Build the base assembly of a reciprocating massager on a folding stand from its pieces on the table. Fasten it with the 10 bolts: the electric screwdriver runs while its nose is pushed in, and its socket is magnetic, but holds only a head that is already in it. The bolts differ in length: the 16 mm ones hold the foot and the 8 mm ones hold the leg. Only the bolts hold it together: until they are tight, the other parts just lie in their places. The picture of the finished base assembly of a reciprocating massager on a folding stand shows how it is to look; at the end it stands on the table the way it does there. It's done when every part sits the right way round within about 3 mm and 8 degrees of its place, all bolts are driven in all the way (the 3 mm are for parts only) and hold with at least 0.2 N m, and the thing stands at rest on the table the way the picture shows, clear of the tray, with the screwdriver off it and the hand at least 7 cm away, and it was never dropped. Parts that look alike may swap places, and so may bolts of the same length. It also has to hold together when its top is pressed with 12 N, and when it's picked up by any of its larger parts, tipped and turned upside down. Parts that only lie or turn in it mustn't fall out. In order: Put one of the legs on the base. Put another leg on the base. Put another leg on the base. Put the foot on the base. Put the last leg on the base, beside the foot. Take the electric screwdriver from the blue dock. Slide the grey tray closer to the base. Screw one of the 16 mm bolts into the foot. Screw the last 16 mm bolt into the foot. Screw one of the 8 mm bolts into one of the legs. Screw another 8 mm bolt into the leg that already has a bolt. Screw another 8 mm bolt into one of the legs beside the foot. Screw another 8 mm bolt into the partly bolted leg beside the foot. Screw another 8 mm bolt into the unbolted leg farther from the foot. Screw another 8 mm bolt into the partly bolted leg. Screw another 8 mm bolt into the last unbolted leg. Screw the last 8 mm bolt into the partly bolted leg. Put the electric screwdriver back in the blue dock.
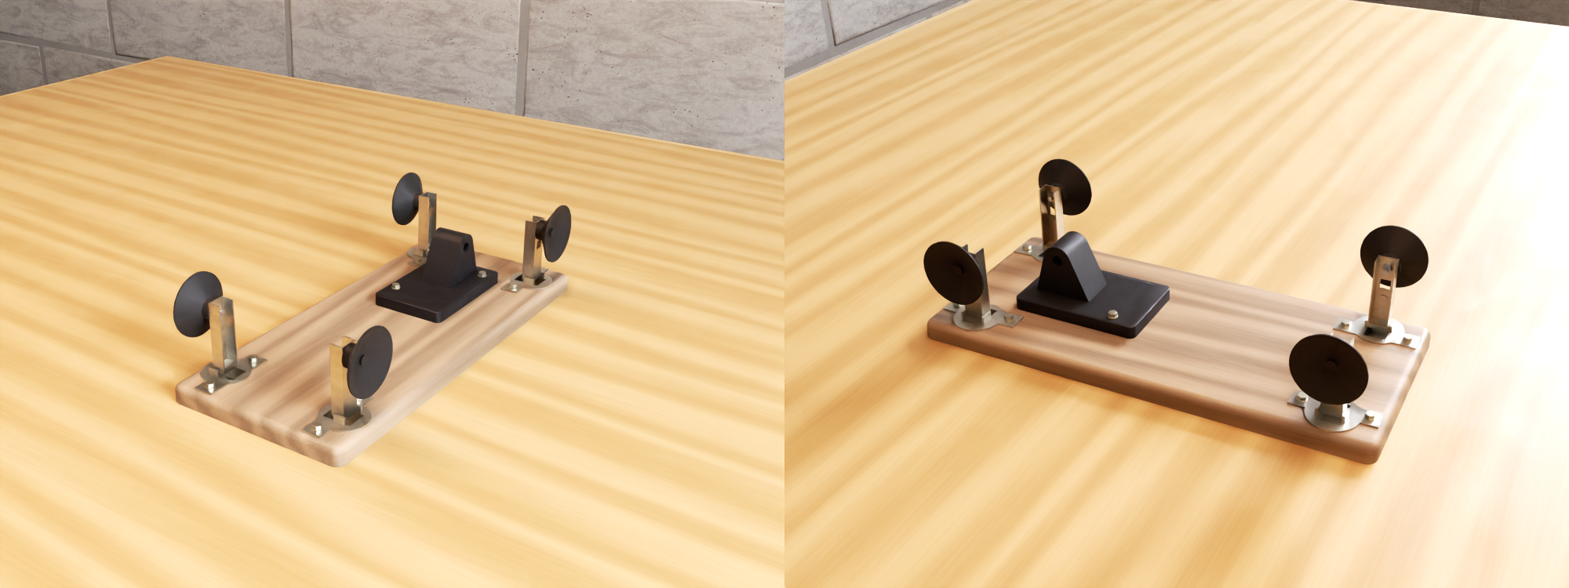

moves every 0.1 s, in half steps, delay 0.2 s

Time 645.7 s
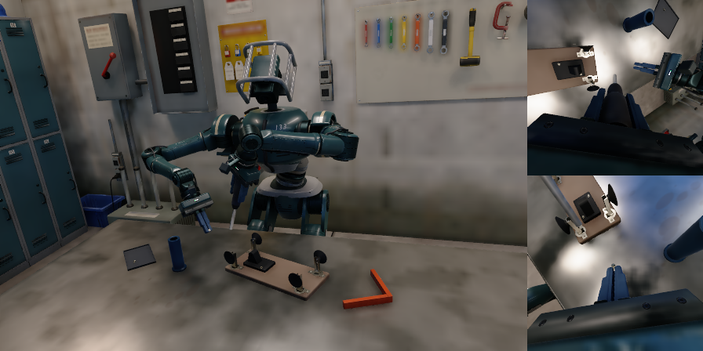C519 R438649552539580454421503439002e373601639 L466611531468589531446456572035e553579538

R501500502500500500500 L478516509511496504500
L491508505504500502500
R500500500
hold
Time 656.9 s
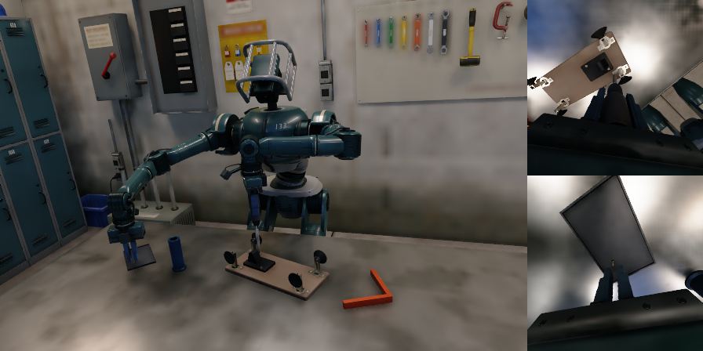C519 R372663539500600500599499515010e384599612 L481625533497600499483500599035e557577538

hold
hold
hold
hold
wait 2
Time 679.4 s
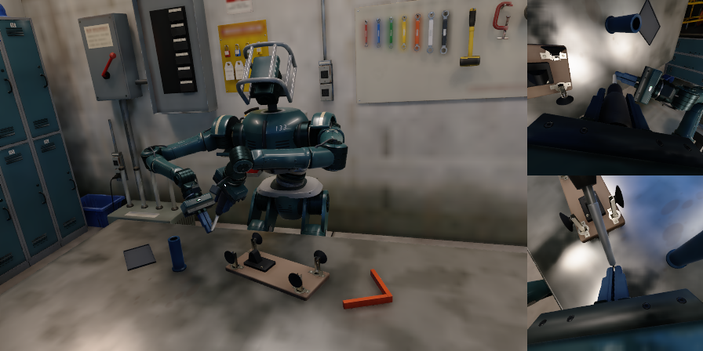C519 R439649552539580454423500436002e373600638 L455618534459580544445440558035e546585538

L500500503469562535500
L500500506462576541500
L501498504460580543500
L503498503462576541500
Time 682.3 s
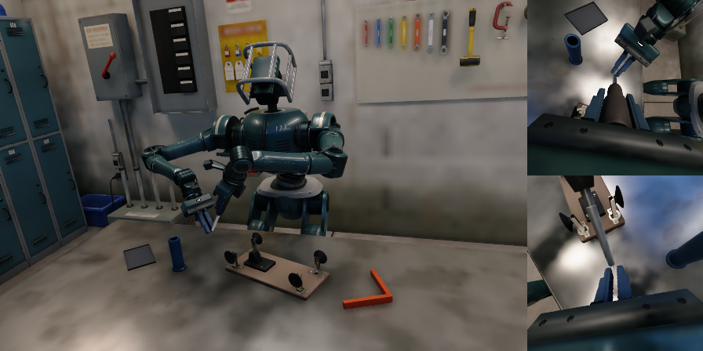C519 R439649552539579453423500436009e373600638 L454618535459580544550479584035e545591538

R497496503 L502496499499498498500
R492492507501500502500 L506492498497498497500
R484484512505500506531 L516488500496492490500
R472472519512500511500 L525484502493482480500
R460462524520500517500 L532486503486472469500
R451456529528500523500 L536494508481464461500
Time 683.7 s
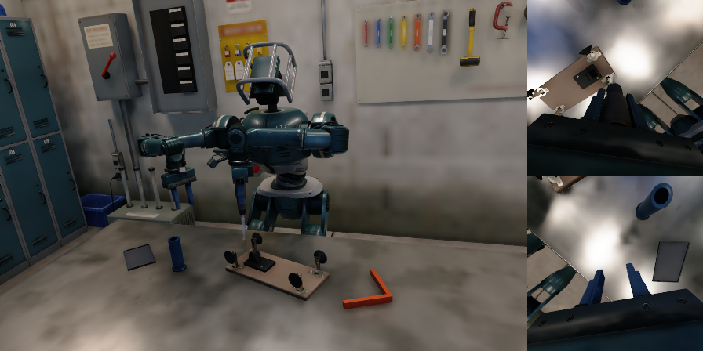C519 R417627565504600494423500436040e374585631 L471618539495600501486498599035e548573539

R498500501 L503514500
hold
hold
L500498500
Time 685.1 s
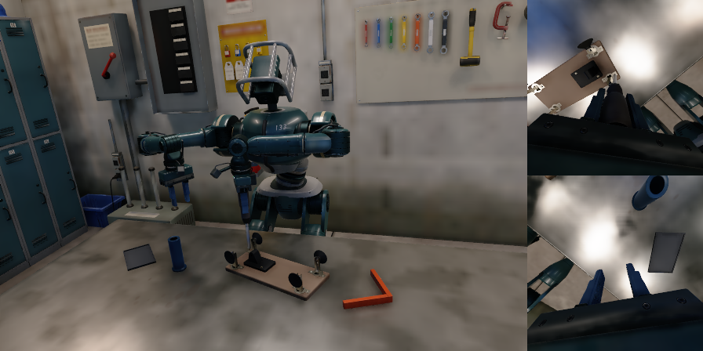C519 R414625566500600500423500436040e375583629 L472626539497600499483500599035e549575539

hold
hold
hold
hold
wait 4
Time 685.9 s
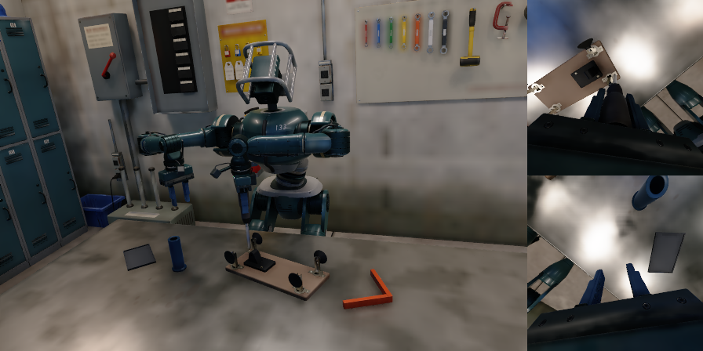C519 R414625566500600500423500436040e375583629 L472626539497600499483500599035e549575539

hold
hold
hold
hold
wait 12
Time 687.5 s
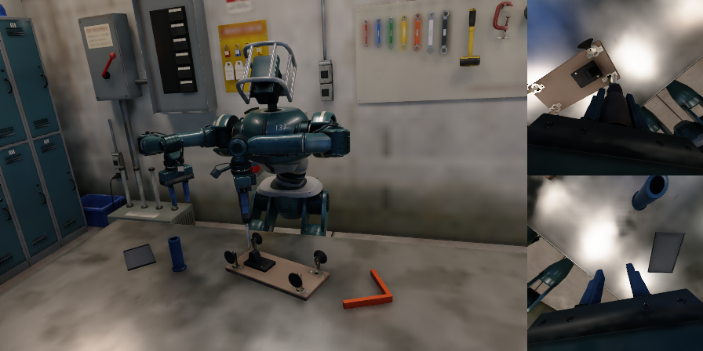C519 R414625566500600500423500436040e375583629 L472626539497600499483500599035e549575539

hold
hold
hold
hold
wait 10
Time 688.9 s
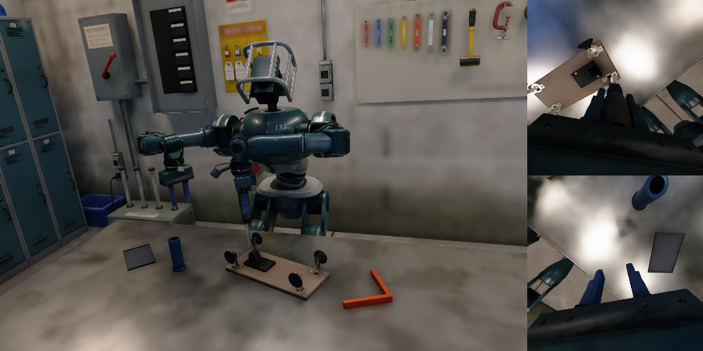C519 R414625566500600500423500436040e375583629 L472626539497600499483500599035e549575539

L497500500
L496500498
hold
L500502500
L500504500
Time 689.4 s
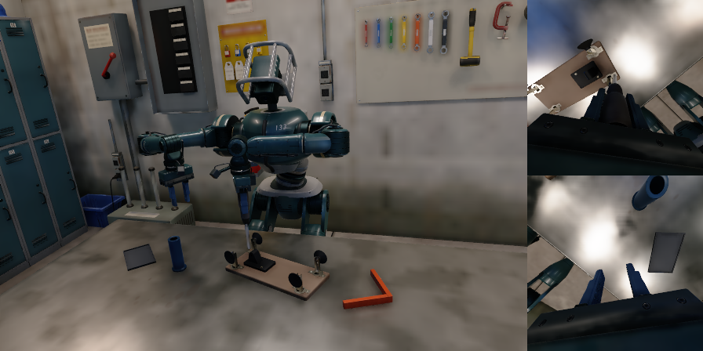C519 R414625566500600500423500436040e375583629 L472626539497600499483500599035e548575539

L500504500
L500502500
L500502500
L500502500
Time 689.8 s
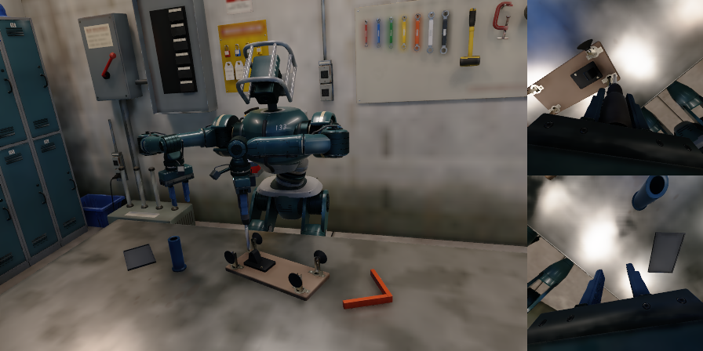C519 R414625566500600500423500436040e375583629 L472627539497600499483500599035e548575539

hold
hold
hold
hold
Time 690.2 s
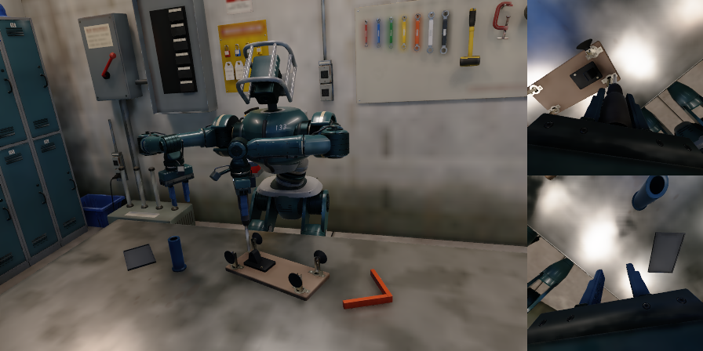C519 R414625566500600500423500436040e375583629 L472628539497600499483500599035e548576539

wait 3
L500500500
L500504500
L500508500
L502508499
L502512499
L502512499
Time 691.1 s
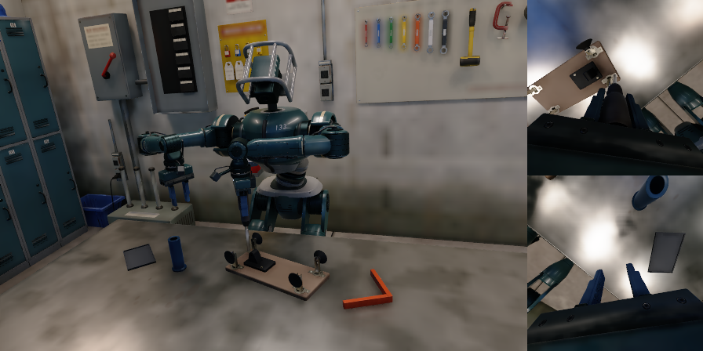C519 R414625566500600499423499436040e375583629 L472628539497600499483500599035e548576539

hold
hold
hold
L500510500
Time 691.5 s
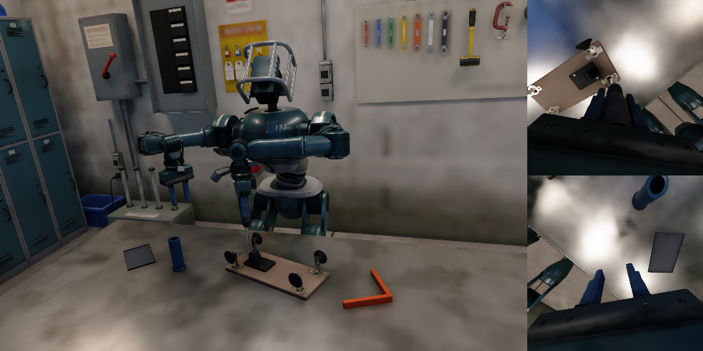C519 R414625566500600499423499436040e375583629 L472629539497600499483500599035e549576539

hold
hold
hold
hold
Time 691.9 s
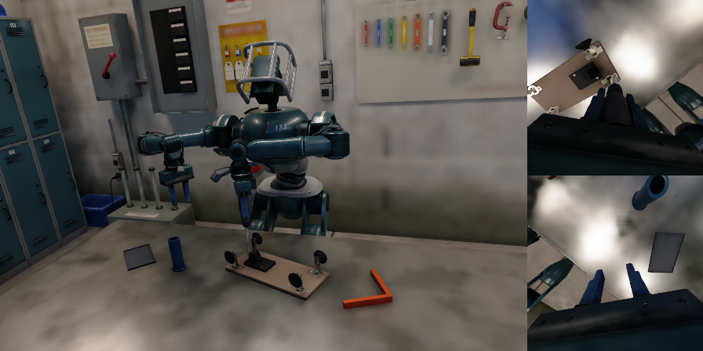C519 R414625566500600499423499436040e375583629 L472629539497600499483500599035e548577539

L500510500
L501510502
hold
hold
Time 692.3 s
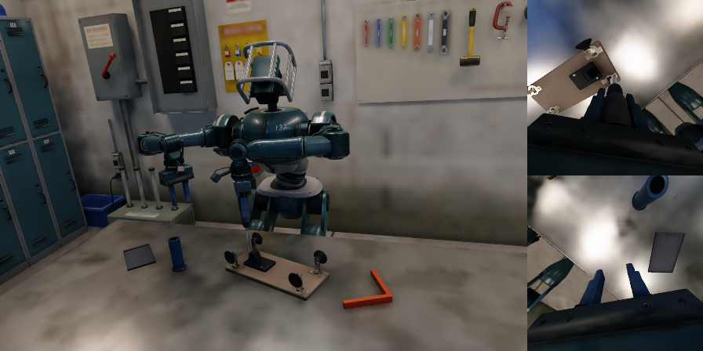C519 R414625566500600499423499436040e375583629 L472629539497600499483500599035e548577539

hold
L500510500
hold
L501510502
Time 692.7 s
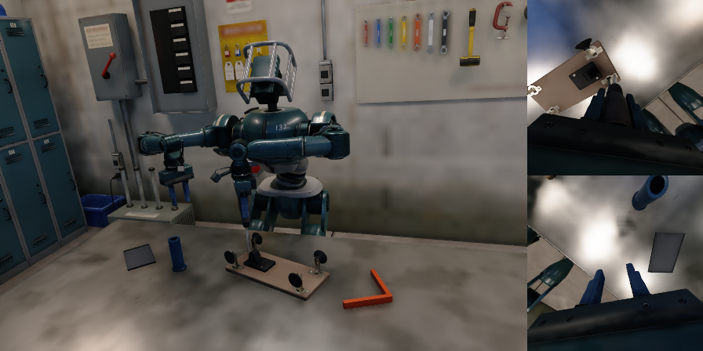C519 R414625566500600499423499436040e375583629 L472629539497600499483501599035e549577539

L501510502
hold
hold
hold
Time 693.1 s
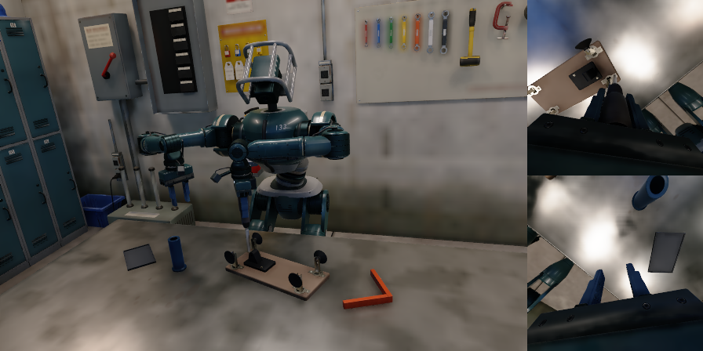C519 R414625566500600499423499436040e375583629 L472629539497600499483501599035e549577539

hold
hold
L500510500
hold
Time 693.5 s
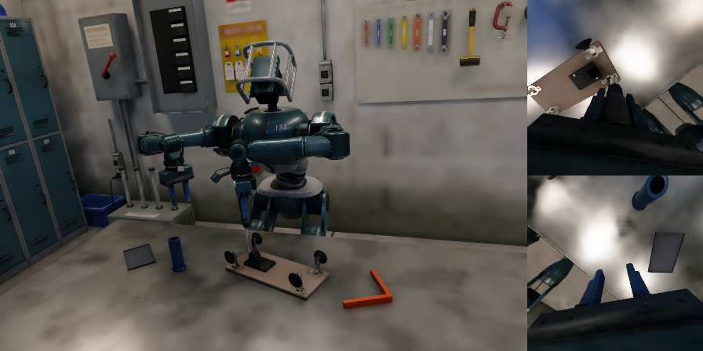C519 R414625566500600499423499436040e375583629 L472629539497600499483501599035e549577539

hold
L501510502
hold
hold
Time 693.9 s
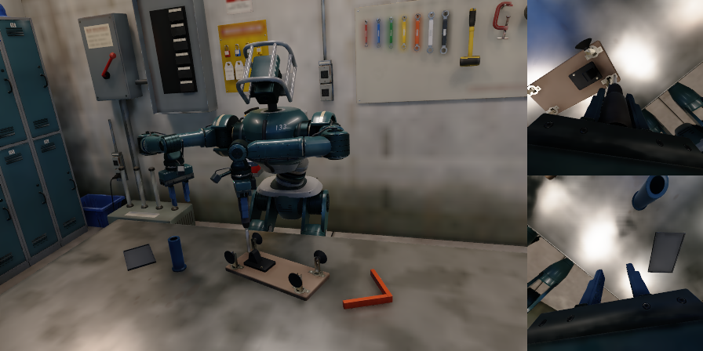C519 R414625566500600499423499436040e375583629 L472630539497600499483500599035e549577539

hold
hold
hold
hold
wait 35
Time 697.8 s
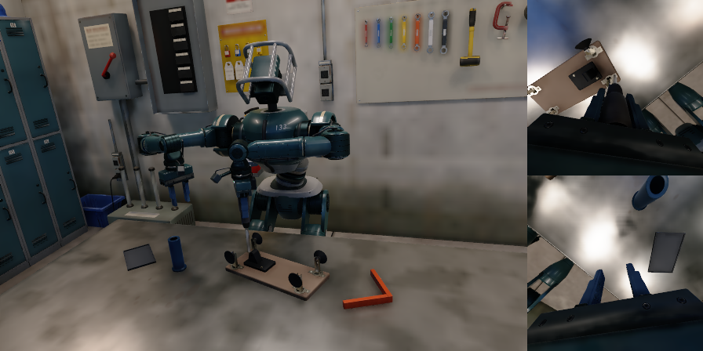C519 R414625566500600499423499436040e375583629 L472630539497600499483501599035e549577539

hold
hold
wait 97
L503508497504500499500
L505502490508500501500
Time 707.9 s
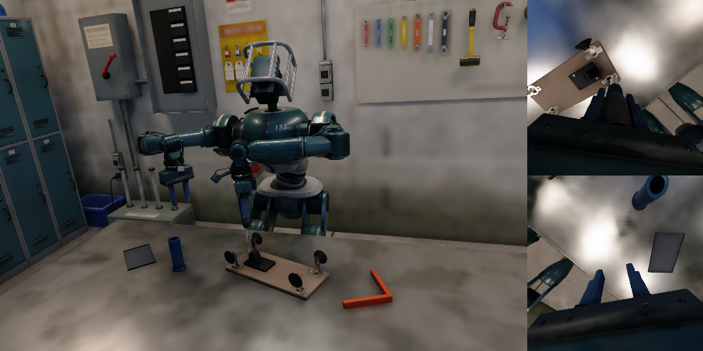C519 R414625566500600499423499436040e375583629 L472630539497600499483501599035e549577539

L507498481515500502500
L508500469524500503500
L508504461531500502500
L507506459532500503500
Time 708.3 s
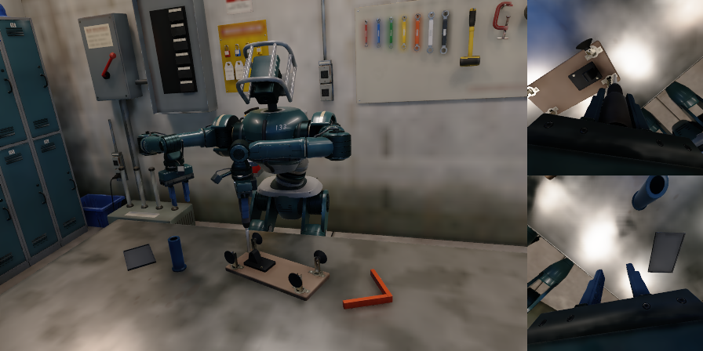C519 R414625566500600499423500436040e375583629 L472629537495600505483494598035e550578538

L505508461532500503500
L505510461531500505500
L503510468525500504500
L503506476517500504500
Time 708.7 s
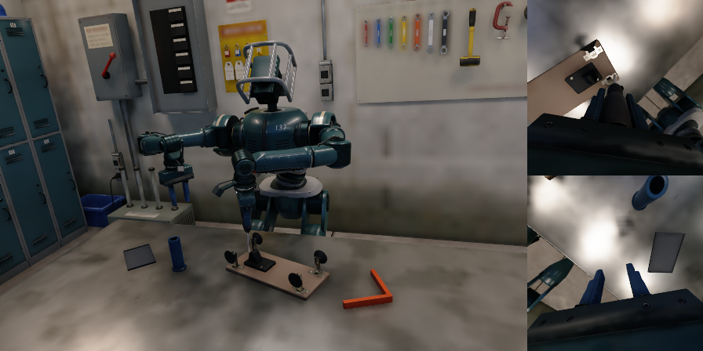C519 R414625566500600500423499436040e375583629 L474631528492595531484468593035e549584538

L502500485510500502500
L502490490
L501474492
L499452487497500500500
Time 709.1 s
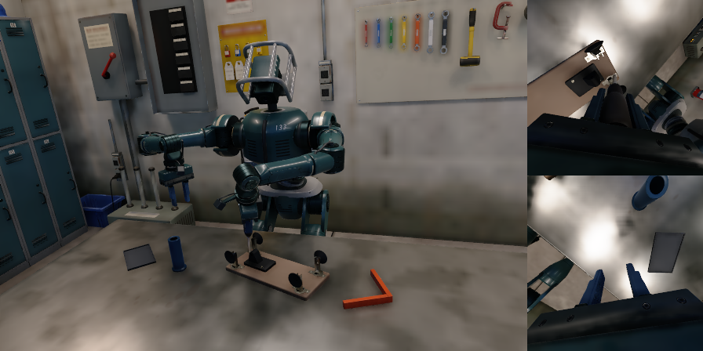C519 R414625566500600500423499436040e375583629 L475632522490589545485454587035e544587538

L493436483492500499500
L482424479480500496500
L470414475471500494500
L462410475465500493500
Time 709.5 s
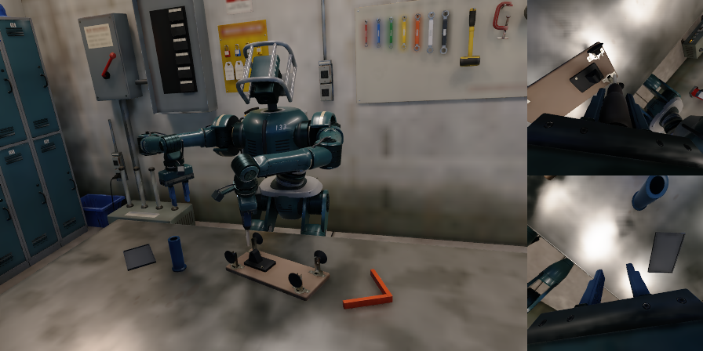C519 R414625565500600500423500436040e375583629 L474621519490591541485458589035e540579540

L458412476462500493500
L455416476461500495500
L459428480466500495500
L473446487476500497500
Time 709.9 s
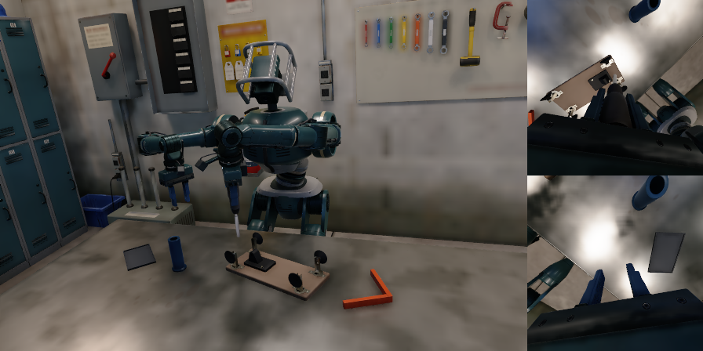C519 R414625566500600500423500436040e375583629 L466604514495598519483481597035e531568544

L486466491486500499500
L496484495
hold
hold
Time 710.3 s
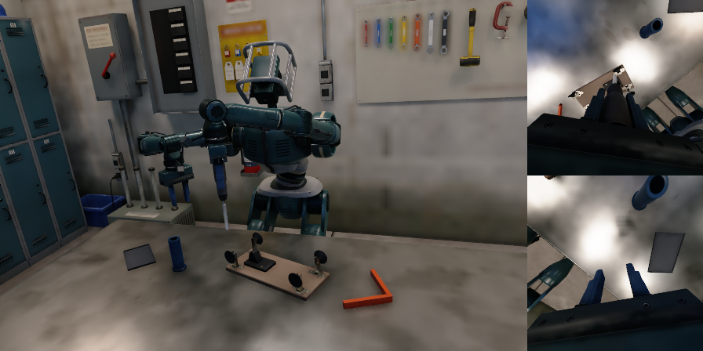C519 R414625566500600500423500436040e375583629 L460591511497600500483500599035e521560551

hold
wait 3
B500497500
B500493500
B500487500
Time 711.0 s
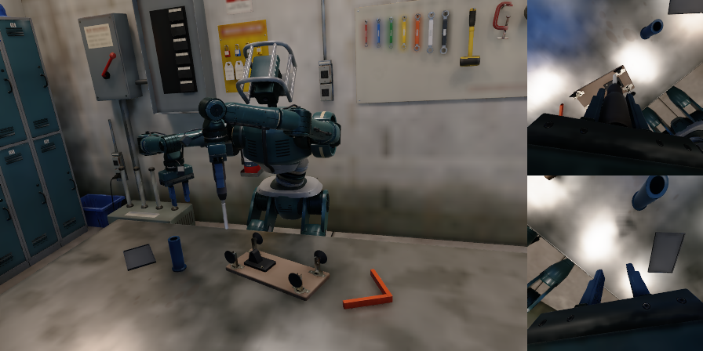C519 R414625566500600500423500436040e375583629 L460591511497600499483500599035e521560551

B500482500
B500477500
B501473499
B501470499
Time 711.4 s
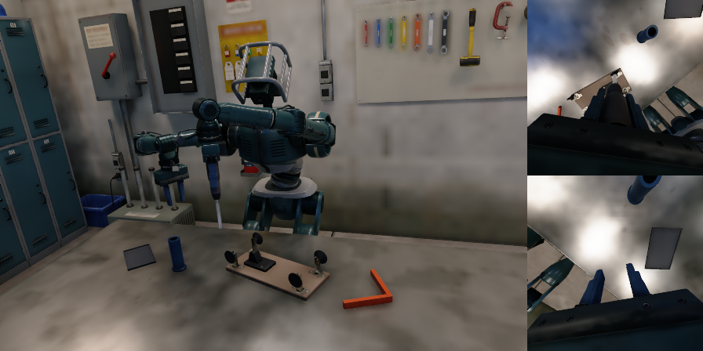C519 R408625568500600500423499436040e370583631 L454591513497600499483500599035e516560553

B500467500
B500466500
B500465499
B501464499
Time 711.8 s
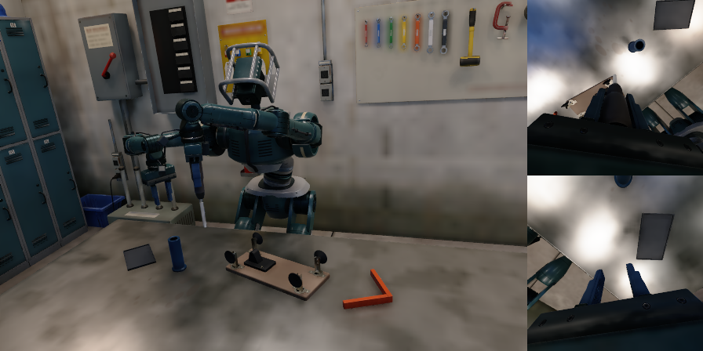C519 R395625572500600500423500436040e357583635 L441591517497600499483500599035e504560557

B501465500
B500467500
B500470500
B500473500
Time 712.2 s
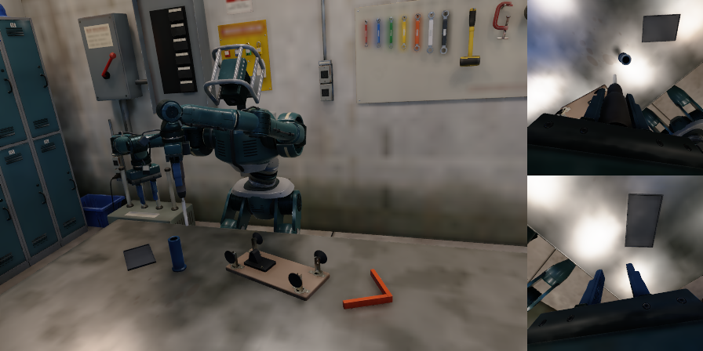C519 R380625578500600500423500436040e343583641 L426591523497600499483500599035e489560562

B500477499
B500482499
B501487500
L502498499 B501492500
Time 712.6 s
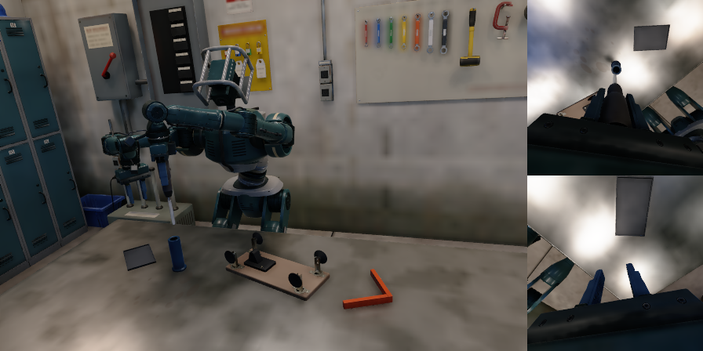C519 R369626582500600500423500436040e331583645 L415591527497600499484500599035e477560567

hold
hold
hold
hold
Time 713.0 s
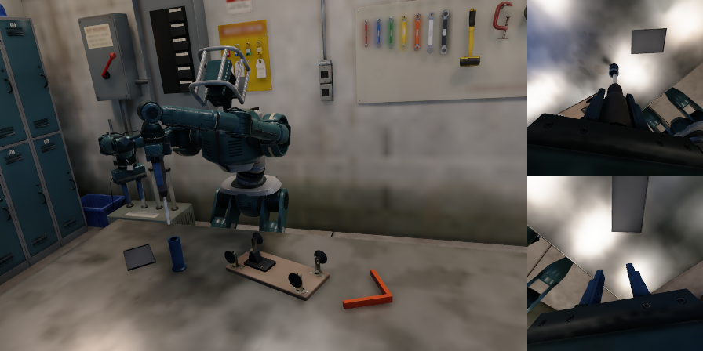C519 R367625583500600500423500436040e327583647 L412591528497600499484500599035e473560568

hold
hold
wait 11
L500502500
L501510502
